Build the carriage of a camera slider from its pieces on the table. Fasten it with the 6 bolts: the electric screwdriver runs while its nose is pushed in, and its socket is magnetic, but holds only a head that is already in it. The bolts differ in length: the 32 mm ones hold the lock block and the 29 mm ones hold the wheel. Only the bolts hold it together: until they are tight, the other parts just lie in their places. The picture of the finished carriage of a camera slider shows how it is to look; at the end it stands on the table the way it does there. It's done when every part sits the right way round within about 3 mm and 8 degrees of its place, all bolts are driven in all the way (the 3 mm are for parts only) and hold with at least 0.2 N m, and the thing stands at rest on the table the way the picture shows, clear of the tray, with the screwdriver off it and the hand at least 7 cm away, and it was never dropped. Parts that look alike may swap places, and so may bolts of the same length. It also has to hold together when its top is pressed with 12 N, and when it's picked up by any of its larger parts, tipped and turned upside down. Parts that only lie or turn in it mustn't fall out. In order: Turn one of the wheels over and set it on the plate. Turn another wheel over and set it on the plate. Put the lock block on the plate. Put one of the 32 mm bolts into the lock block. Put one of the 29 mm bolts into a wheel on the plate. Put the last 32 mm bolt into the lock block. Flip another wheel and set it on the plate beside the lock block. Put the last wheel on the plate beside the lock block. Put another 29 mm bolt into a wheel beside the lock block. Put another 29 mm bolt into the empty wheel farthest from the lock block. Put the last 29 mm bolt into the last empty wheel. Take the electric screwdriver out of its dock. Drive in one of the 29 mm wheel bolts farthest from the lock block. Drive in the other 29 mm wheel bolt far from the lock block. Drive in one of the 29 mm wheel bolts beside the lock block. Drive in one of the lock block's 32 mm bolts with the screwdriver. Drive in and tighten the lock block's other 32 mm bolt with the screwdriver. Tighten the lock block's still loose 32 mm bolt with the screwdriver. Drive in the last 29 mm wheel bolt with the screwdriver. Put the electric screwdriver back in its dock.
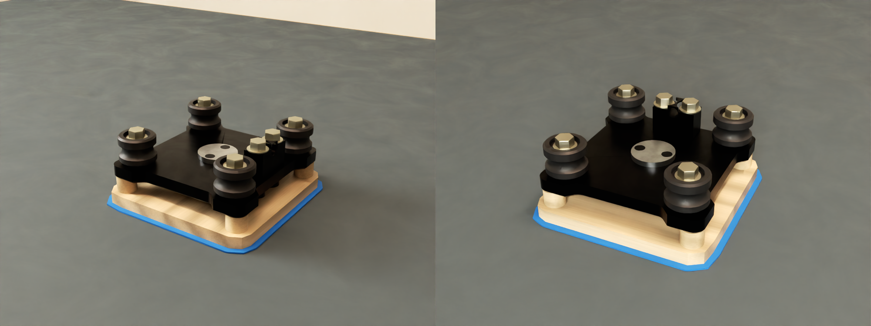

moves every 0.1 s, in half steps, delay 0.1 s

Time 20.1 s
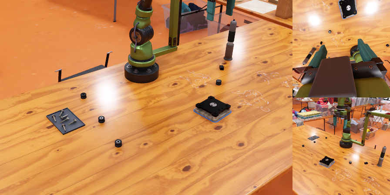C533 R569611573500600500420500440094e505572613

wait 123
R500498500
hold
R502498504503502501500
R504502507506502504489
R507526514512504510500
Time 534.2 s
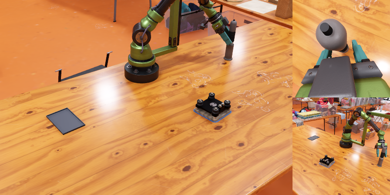C533 R607677670561577481469501405062e540587627

R454500515500500500510e495496496
R443500516
R438498518500500500503
R442500518e491494505
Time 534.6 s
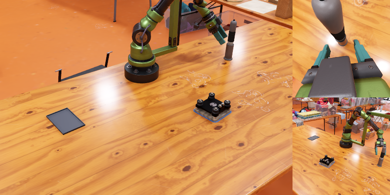C533 R597677673561577481469501405075e537585627

R454502515e504502498
R471502510
R487500505
hold
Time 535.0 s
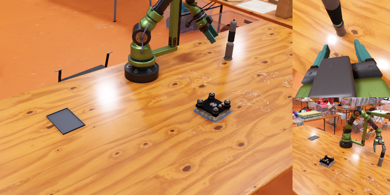C533 R589677676561577481469501405075e537585628

hold
hold
hold
hold
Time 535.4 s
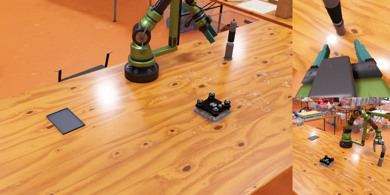C533 R588677676561577481469501405075e537585628

hold
hold
hold
hold
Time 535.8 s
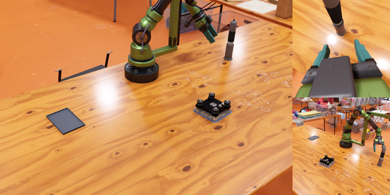C533 R588677676561577481469501405075e537585627

done
